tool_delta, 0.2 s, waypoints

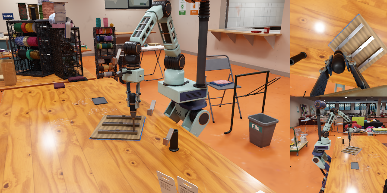R -67 439 1227, -2 100 0, -82 -1 58, 35. Base. Camera 620, -1 31 95, 100 2 0

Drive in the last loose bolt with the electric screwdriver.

R500501505499500500490 B500500500
